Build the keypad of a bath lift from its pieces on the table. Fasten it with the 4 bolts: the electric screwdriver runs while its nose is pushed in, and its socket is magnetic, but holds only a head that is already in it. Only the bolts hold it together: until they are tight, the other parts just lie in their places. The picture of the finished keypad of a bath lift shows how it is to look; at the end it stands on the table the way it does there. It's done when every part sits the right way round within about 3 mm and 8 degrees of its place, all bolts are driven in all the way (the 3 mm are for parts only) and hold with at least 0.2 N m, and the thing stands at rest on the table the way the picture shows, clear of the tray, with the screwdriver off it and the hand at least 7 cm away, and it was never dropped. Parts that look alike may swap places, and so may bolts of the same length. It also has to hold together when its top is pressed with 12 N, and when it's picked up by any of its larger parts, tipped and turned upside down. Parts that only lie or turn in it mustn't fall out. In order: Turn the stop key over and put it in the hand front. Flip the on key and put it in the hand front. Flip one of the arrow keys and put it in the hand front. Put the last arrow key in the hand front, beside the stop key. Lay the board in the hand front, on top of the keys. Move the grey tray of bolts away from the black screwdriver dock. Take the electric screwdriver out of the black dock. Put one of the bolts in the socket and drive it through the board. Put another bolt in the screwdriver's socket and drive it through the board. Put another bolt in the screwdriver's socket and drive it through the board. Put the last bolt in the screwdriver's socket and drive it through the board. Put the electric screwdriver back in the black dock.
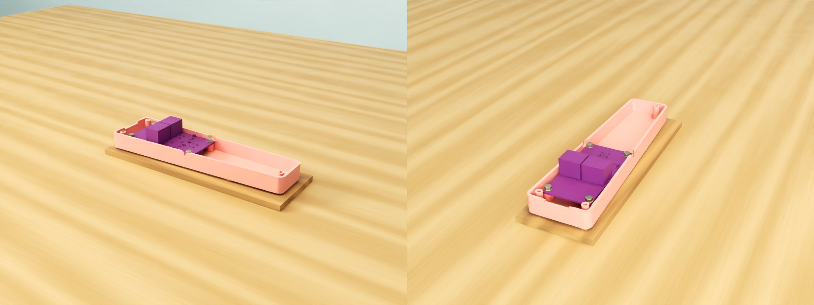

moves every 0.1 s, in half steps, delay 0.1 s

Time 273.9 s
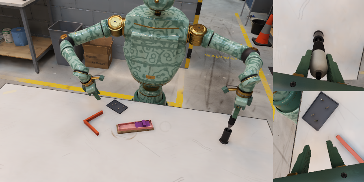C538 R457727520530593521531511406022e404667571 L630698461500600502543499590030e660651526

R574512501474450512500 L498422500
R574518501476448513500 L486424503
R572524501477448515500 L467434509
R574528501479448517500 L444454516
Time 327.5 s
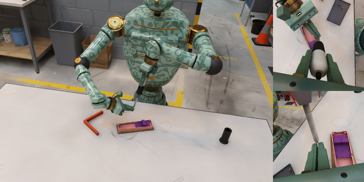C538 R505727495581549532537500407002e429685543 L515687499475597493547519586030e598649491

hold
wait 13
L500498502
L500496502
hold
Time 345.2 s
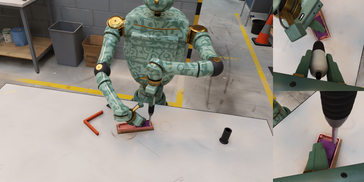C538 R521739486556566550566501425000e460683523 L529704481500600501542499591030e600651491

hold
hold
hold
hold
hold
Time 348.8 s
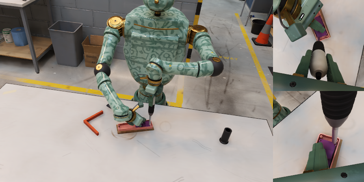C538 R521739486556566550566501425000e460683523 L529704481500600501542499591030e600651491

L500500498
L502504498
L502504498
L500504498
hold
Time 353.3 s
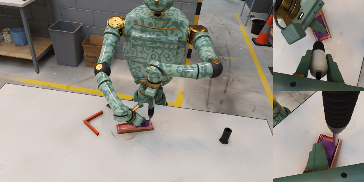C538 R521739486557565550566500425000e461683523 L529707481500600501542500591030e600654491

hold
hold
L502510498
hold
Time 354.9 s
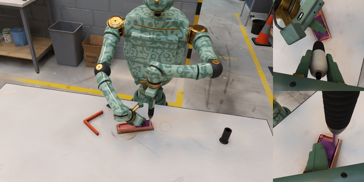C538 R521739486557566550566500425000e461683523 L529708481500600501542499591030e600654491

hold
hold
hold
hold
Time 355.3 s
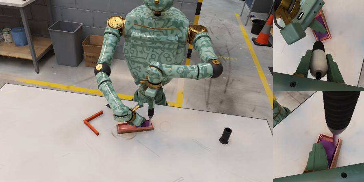C538 R521739486557566550566500425000e461683523 L529708481500600501541499591030e600654491

hold
hold
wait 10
L502508500
L502506500
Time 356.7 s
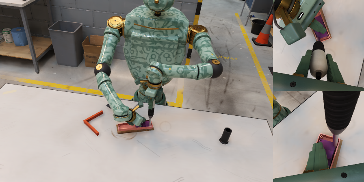C538 R521739486557566550566500425000e461683523 L529708481500600501542500591030e600654491

L502500498
L500494498
L500488498
R497520505 L500480498
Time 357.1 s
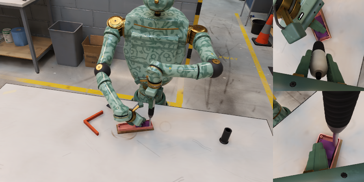C538 R521739486557565550566500425000e461683523 L529707481500600501542499591030e600653491

L500462498
R499518504e502498500 L500450498
R498514502 L500432498
R498508502 L502418498
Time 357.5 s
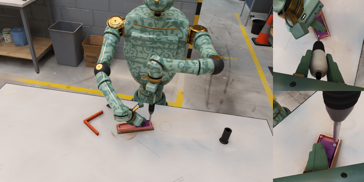C538 R521739486556566550566501425000e461682523 L529697481500600501543499590030e600646491

R496494501 L500406500
R495478497 L500404502
R495458495 L499420504
R493450495 L498440502
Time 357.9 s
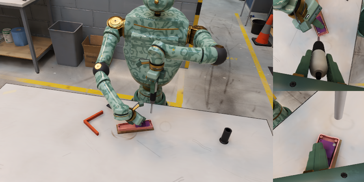C538 R520735485555567550566501425000e458680522 L529678481500600501542499591030e600632492

R491458494 L500466500
R493470495 L500484498
R496486499
R498494500
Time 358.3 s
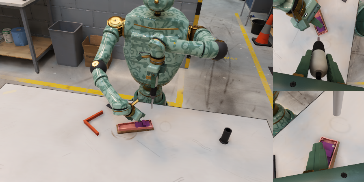C538 R519728484555567550566501425000e455677522 L529674480500600501542499591030e599628493

L500498502
hold
L500498502
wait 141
R497500503496498501514
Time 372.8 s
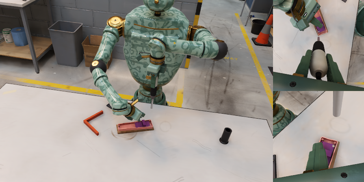C538 R519728484555567550566501425000e455677522 L529674481500600501542499591030e599629493

R487500505492494500508
R472498510484486499496
R453498518474478502500
R438498524465472501505
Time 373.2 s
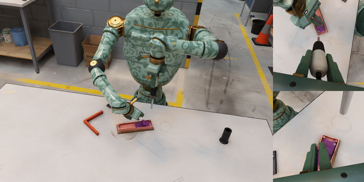C538 R514728485552571548571495430010e449677524 L529674481500600501542499591030e599629493

R429500532462464502500
R428502536460460503504
R433504541460458504500e432496543
R438506546462456506503
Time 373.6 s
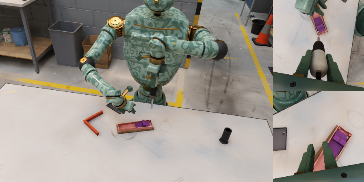C538 R500728492539585536587479455019e433677533 L529674481500600501542499591030e599629493

R443510551465456508500
R450512554467454509500
R457514556470452511500
R462516561470452513500
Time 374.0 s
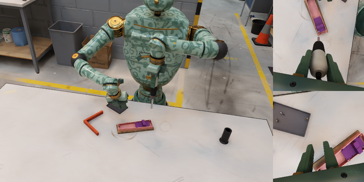C538 R488730502524595523597478492022e422678544 L529674481500600501542499591030e599629493

R467520566472452514500
R472524571475452516500
R479528572477452517500
R485532565481458516500
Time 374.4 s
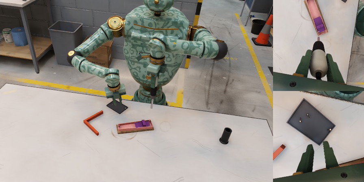C538 R482735516507599508595491530022e416680554 L529674481500600501542499591030e599629493

R491536553484466514500
R494536538490476508500
R498532521495488505500
R500524508
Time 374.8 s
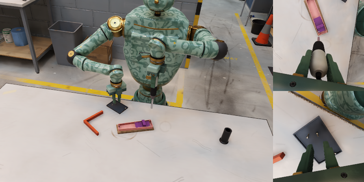C538 R480742526498600498586503551022e415684561 L529674481500600501542499591030e599629493

R501514504
R498506502
R498502502500500500500
R500500500
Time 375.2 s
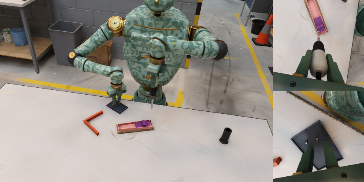C538 R480745527498600498586503552022e416685561 L529674481500600501542499591030e599629493

hold
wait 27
R500500502500500500489
R500502502
R500506502
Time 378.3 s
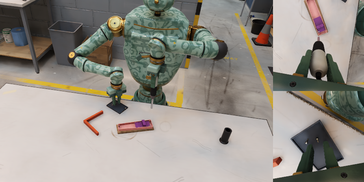C538 R480745527498600498586503552011e416685561 L529674481500600501542499591030e599629493

R500510502502500500500
R499510504
R498508502
R500506500
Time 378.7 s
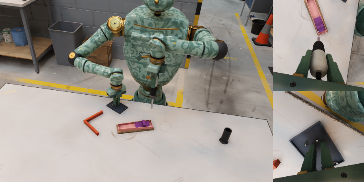C538 R480747527498600499586503552011e416686562 L529674481500600501542499591030e599629493

R500504500
R500502502
R500502502
R500502502
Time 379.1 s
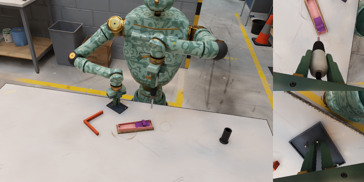C538 R480748527498600499586503552011e416687562 L529674481500600501542499591030e599629493

R500504502
R500500502
hold
hold
R500500500
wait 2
R500500500500500500489
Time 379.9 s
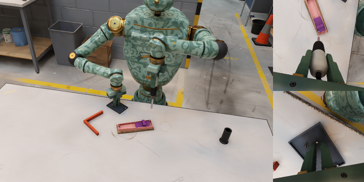C538 R480748527498600499586503552011e416687562 L529674481500600501542499591030e599629493

hold
hold
hold
hold
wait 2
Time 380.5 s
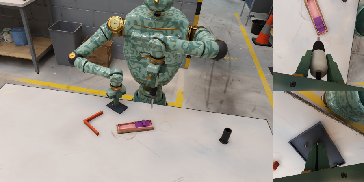C538 R480748527498600499586503552002e416687562 L529674481500600501542499591030e599629493

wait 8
R500496502
R500490502 L499498504
R502480500500502500500 L498498509498498502500
R505466495502506498500 L494498511499494504500
R508460490505514493500 L493498516499494506500
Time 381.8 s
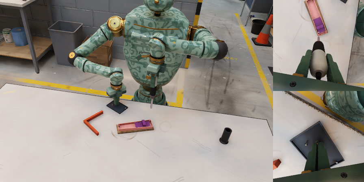C538 R481744527498600499587502550002e416685561 L528674482498600500541500591030e600629493

R513462485507526486500 L492498518499494506500
R518470480512536481500 L492498520499492506500
R523480475515544476500 L492498522499492506500
R526486470517548476500 L492500520499492506500
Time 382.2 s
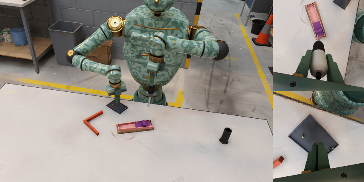C538 R484738522512599506595487527002e415682559 L526674486494600499536503593030e601629493

R528486467520548477500 L492500518500492508500
R528486467522548477500 L490500519500492508500
R528486467526548476500 L490498521499492506500
R526486468528546478500 L490498521499494506500
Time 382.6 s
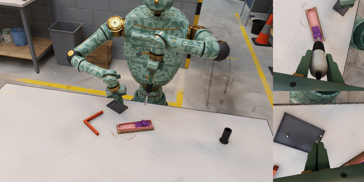C538 R489735515533593515594469488002e416682556 L524674490488599498530505595030e602629493

R526484468530544479500 L490498521497494507500
R526484468531542481500 L492498520499492506500
R526486468533542483500 L492498520499492506500
R526486470537540484500 L490498521500492508500
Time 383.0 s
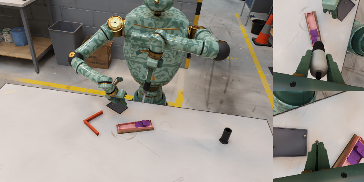C538 R495733508552583522579464451002e419683553 L522675494484599496524507597030e602629493

R524486470539538483500 L490498521500492508500
R524484470541538483500 L492498520499492506500
R524482470542536485500 L492498520497492507500
R524482470544532486500 L490500521497494507500
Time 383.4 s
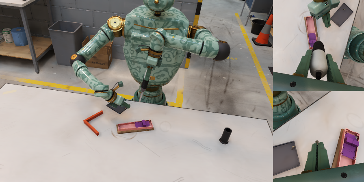C538 R500730502568567529558475422002e423684548 L519675498479598494518510598030e602629493

R524484468544530486500 L490506519499494506500
R522486471540526487500 L490512512501494504500
R516488478533520491500 L491516508501496504500
R509492486521514493500 L495514503
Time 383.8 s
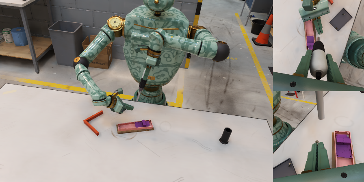C538 R504727496579551533540496409002e428685543 L517677500476597493514510599030e602631492

R507496492511508496500 L498508502
L498502502498500500500
hold
R500498502
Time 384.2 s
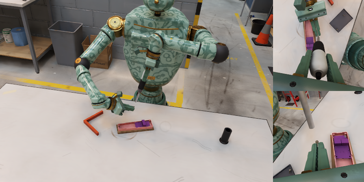C538 R505727495581548533537500407002e429686543 L517679500475597492513511598030e601632492

hold
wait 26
L500508500
L498518498
L496524499
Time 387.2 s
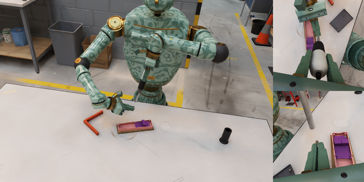C538 R505727495581548533537500407002e429686543 L517680500475597492513511598030e601634492

L494524499
L496520499
L498512500
L498508500
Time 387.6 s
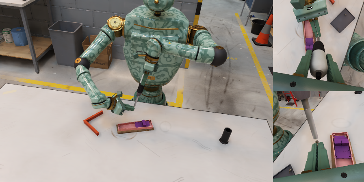C538 R505727495581548533537500407002e429686543 L515685500475597492513511598030e600637491

hold
L500502500
L500500498
L500500500
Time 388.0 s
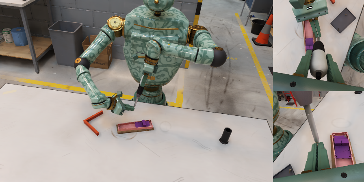C538 R505727495581548533537500407002e429686543 L515687499475597493514511598030e600638491

R500496502 L500500502
L501500506
L499500504
L497500503
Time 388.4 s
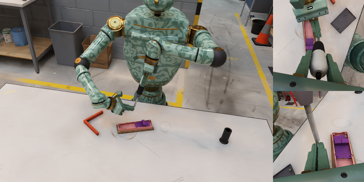C538 R505727495581549533537500407002e429686543 L515687500475597492513511598030e600637491

L496500499
hold
L502500500
L502502502498508500500
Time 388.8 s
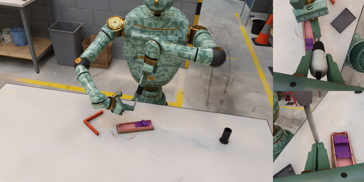C538 R505727495581549533537500407002e429686543 L515687499476597493513511598030e600637491

L500502502496518499500e500516498
L498502502493522497500
R500496500 L498502500493524497500
L500502500496516499500
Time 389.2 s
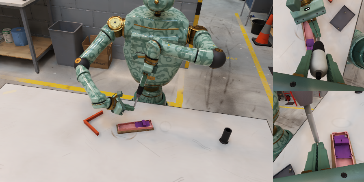C538 R505727495581549533537500407002e429686543 L515687499476597492525514596030e599639491

hold
L500500502500502500500
hold
hold
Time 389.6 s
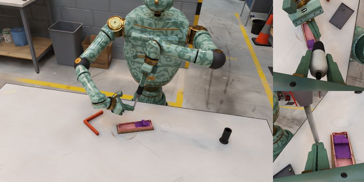C538 R505727495581549533537500407001e429686543 L515687499475597493531515594030e599640491

hold
hold
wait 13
L500500500498502498500
L500502500496514499500
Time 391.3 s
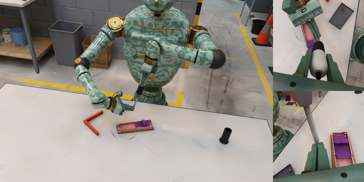C538 R505727495581549533537500407002e429686543 L515687499476597493531515594030e599640491

L500502500493528497500
L500500500491536496500
L500500502489536496500
L500500502489536496500
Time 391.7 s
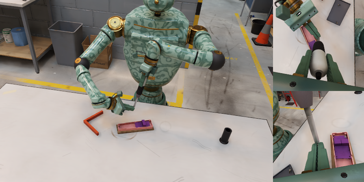C538 R505726495581548533537500407001e429686543 L515687499476597493552519583030e599642491

L500500502491534496500
L500500500493522497500
hold
hold
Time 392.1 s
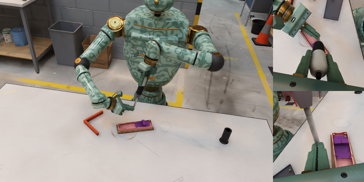C538 R505727495581548533537500407002e429686543 L515687499476597492566522572030e599644491

hold
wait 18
R500498502500500500514
R500498502500500500510
hold
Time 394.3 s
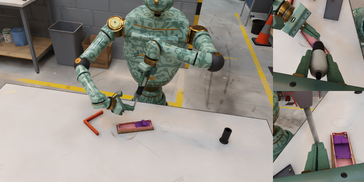C538 R505726495581548532537500407015e429686543 L515688499476597492565522572030e599644491

L500496502
hold
R498498500
R496498499
R488496492500502502500
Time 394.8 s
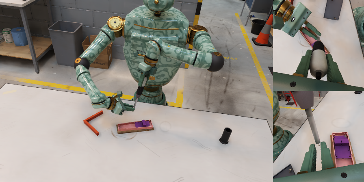C538 R504726495581548533537500407012e429686543 L515688499476597492565522572030e599644491

R482498483499504506500 L500498500
R481510467496508517500 L497500495503496497500
R484526454492514528495 L493504487505490493500
R489542447491518535500 L488508474505482487500
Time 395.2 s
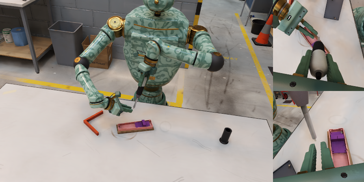C538 R501728490578556528533502406012e429683540 L515688498478597493564520574030e597643491

R493554448491520535495 L485514466509476484500
R497554460491516526500 L481520461510472481500
R501548477494510518500 L481524459510472479500
R500540492 L485530466509478484500
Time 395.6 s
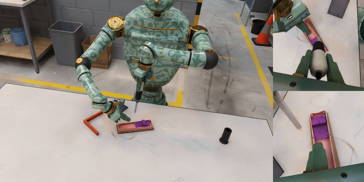C538 R499738480567572516521502402000e433684537 L511692491492600498552506585030e586640491

R500530500 L487536478506484489500
R500518502 L494538489503490493500
R502508502 L497534497
L498524500
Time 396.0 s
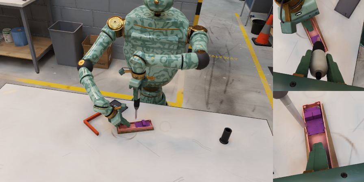C538 R499744479566574515520502402000e435686537 L509700486500600501542499591030e581644492

L500512502
hold
hold
L500498502
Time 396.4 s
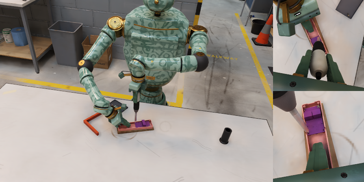C538 R500744479566574514520501402000e435686537 L509703486500600501543499590030e581645492

hold
hold
hold
hold
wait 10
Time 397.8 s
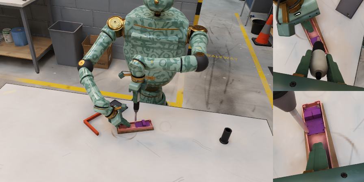C538 R500744479566574514520501402000e435686537 L509703486500600501543499590030e581645492

hold
hold
hold
hold
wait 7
